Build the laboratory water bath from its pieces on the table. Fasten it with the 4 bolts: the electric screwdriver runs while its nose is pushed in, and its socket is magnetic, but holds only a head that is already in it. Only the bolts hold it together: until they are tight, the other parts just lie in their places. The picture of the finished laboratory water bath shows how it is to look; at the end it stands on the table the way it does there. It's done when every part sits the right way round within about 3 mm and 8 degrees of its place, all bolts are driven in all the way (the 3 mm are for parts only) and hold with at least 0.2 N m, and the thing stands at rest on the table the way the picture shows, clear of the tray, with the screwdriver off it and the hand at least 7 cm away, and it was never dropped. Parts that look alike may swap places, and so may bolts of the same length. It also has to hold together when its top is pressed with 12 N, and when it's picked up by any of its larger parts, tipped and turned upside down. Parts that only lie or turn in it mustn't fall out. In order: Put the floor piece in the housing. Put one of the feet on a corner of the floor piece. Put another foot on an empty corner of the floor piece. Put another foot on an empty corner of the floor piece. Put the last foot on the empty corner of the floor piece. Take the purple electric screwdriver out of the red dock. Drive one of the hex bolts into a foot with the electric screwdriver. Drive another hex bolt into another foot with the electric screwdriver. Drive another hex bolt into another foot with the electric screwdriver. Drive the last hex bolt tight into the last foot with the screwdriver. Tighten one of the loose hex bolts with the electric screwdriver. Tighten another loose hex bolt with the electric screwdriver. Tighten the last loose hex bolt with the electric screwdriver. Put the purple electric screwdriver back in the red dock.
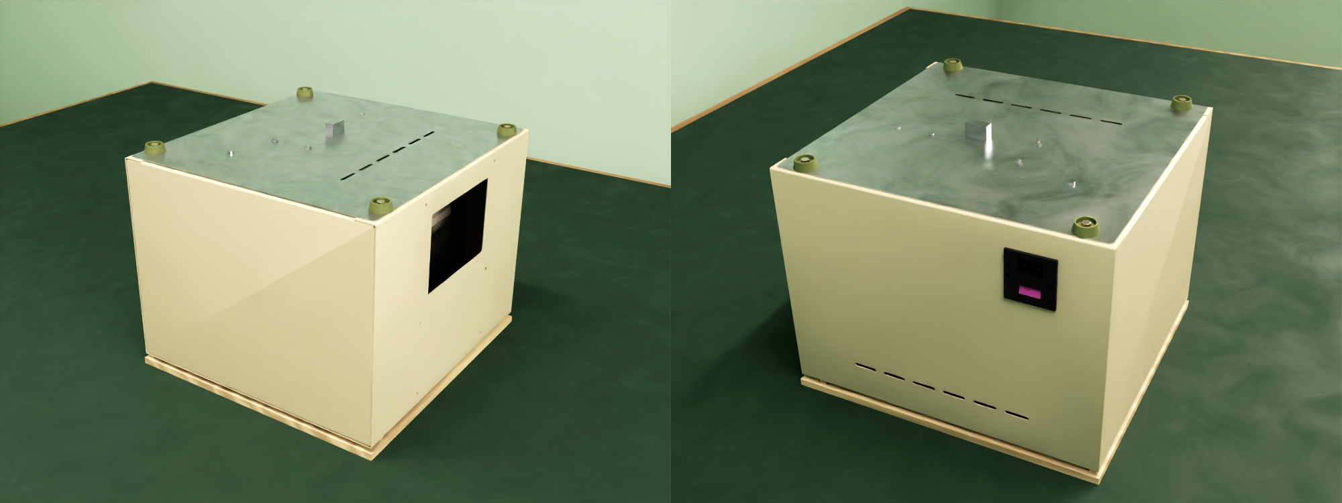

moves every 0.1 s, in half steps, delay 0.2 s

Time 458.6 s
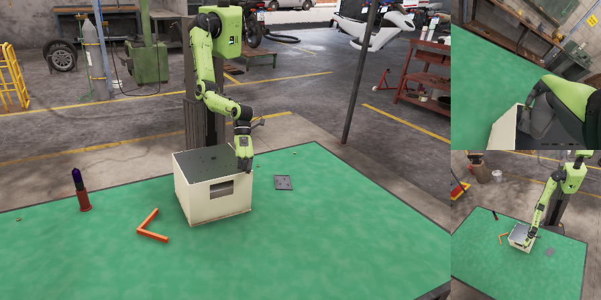C530 R519665498500600500505500400006t517531607i518560608m507544569r490541560e477617585

Rt500493501i499507500m500500503r500499503
Rt499493501m500500504r500499504
Rt500494500m500500504r500499504
Rt500496499i500501500m500500503r500500503
hold
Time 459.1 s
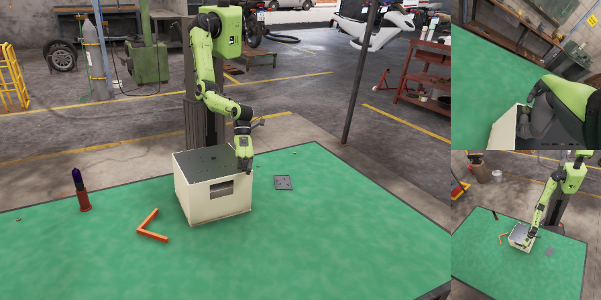C530 R519665498500600500505500400018t517523607i517568608m507544572r490540564e477617585

Rt500501499
Rt500503500
Rt500504500
hold
hold
hold
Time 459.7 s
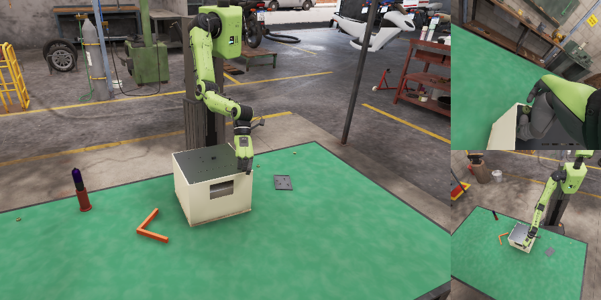C530 R519665498500600500505500400018t517523606i517569608m507543574r490540566e477617585

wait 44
R501496501
R508476506497498500500
R517454511494494500500
R531454526492484500500
R544472541489476500500
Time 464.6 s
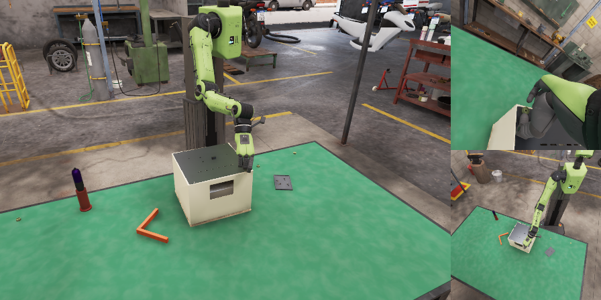C530 R520662499500600499506499400016t517525606i517569608m507543574r490540566e477617586

R546500558489472500500
R543524570492470500500
R536542577496472501500
R531550577499474501500
R523556578499478501500
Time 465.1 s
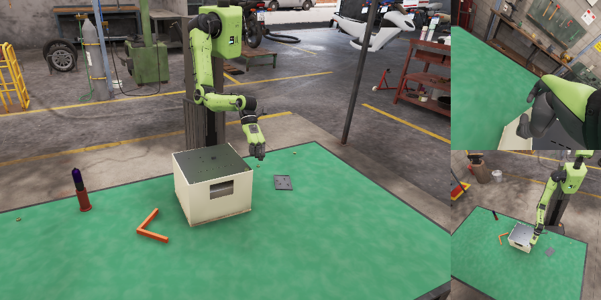C530 R531661515501599489531489406016t517525606i517569608m507543574r490540566e474627598

R515558575500480500500
R508560574503484500500
R505560574503486500500
R502560574503486500500
R499562574503486500500
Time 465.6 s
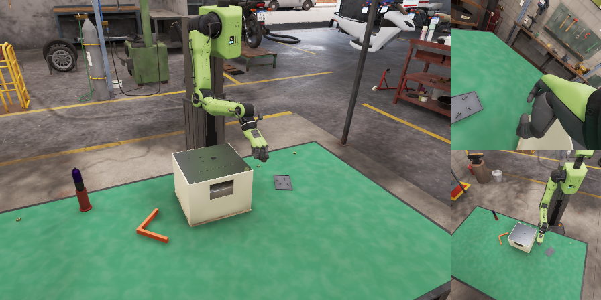C530 R535677535502599490548490413016t517525606i517569608m507543574r490540566e470636613

R497560574504488499500
R494556573504490499500
R494550565504492499500
R495540552504494499500
R498522530
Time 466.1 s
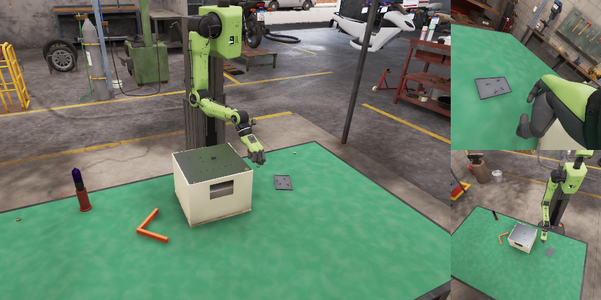C530 R533691553504600493556492418016t517525606i517569608m507543574r490540566e465640626

hold
R501500501
hold
hold
B500500503
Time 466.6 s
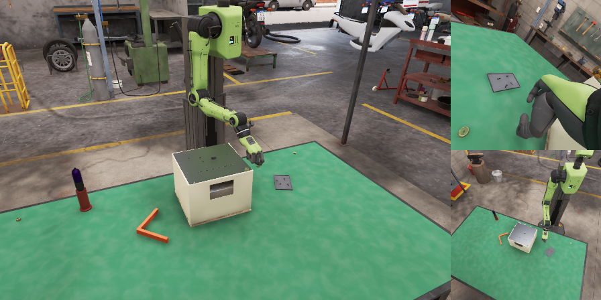C530 R533695558504600494558493419016t517525606i517569608m507543574r490540566e464641631

R508500503500498500500 B500500511
R523500509500494500500 B500500524
R537500514500490500500 B500500537
R545500520500490500500 B500500549
R546500522500490500500 B500500559
R541498522500490500500 B500500566
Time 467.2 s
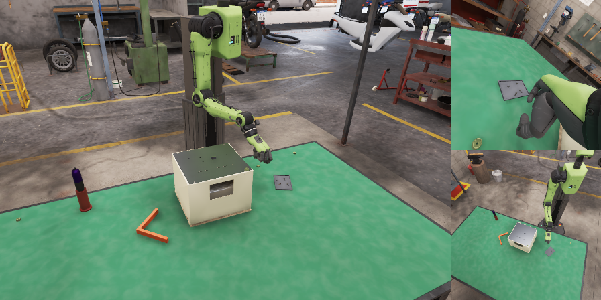C530 R549695565505600495568493427016t517525606i517569608m507543574r490540566e475641631

R531500523500492500500 B500500571
R522500520500494500500 B500500574
R514500514500496500500 B500500575
R508500509500498500500 B500500573
R501500501 B500500568
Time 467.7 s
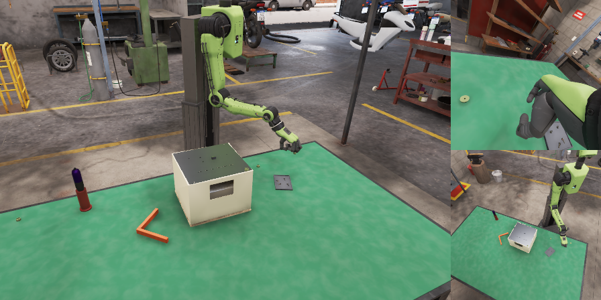C530 R586695593506600498589493454016t517525606i517569608m507543574r490540566e496641634

R493500493500502500500 B500500562
R486500483500504500500 B500500553
R482500476500506500500 B500500543
R478500469500510500500 B500500530
R476498462500510500500 B500500518
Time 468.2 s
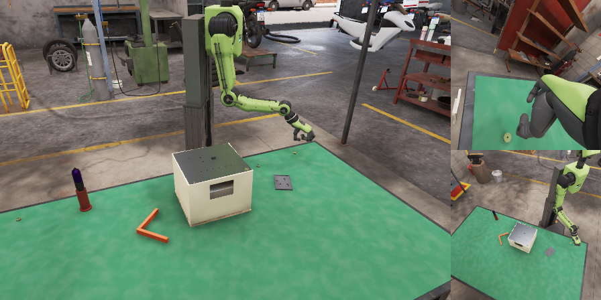C530 R603695616507600499596493474016t517525606i517569608m507543574r490540566e505641636

R475498457499512499500
R473500459499510499500
R480500469500508500500
R489500483500506500500
R496500493
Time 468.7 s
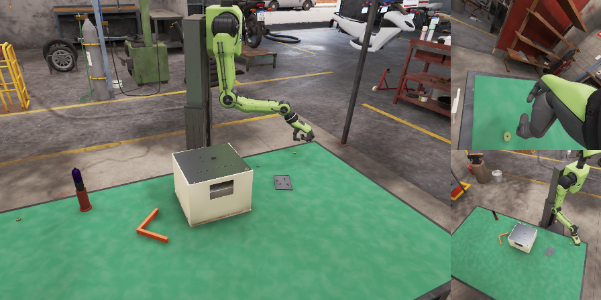C530 R601695612507600498595493470016t517525606i517569608m507543574r490540566e501641630

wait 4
R500500500
hold
hold
hold
R499502501
R487510504500500503500
R474522508503500506500
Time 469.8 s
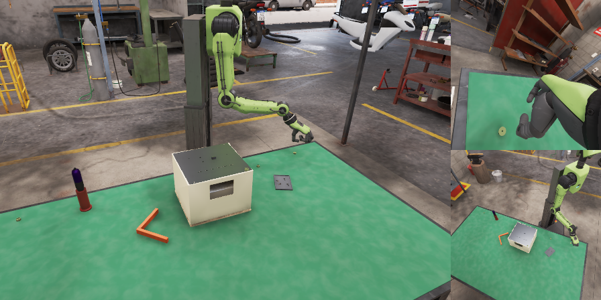C530 R600695611507600498595493468016t517525606i517569608m507543574r490540566e500641629

R469526508501502507500
R469526508501500507500
R474522508503500506500
R480518505501502504500
R489510503
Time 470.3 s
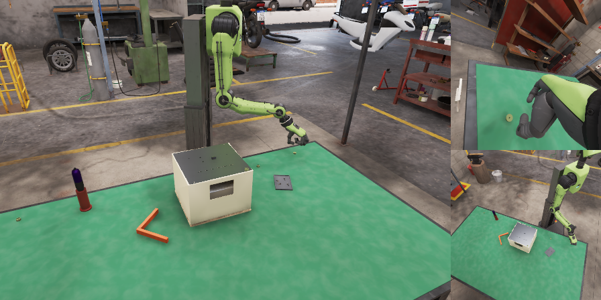C530 R593700612502600499595498468016t517525606i517569608m507543574r490540566e497641630

hold
hold
hold
hold
R500500500500500500500
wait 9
R501502501503504497500
R503508503510514490500
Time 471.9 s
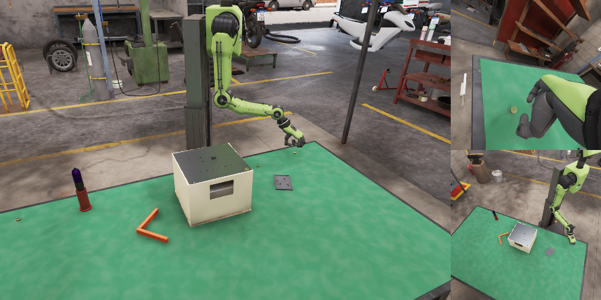C530 R590703613500600500595500467016t517525606i517569608m507543574r490540566e495641631

R501512504517524486500
R501512504520526483500
R503514503520526483500
R503516503520524483500
R503516503520524483500
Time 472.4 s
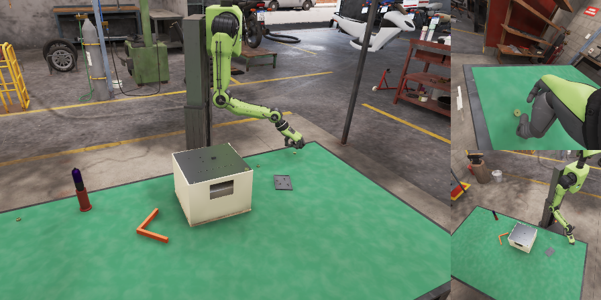C530 R592706614514598514586495449016t517525606i517569608m507543574r490540566e493641631

R503516503521524485500
R503520503523524486500
R501526504523522489500
R503528503518518493500
R501526501510510499500
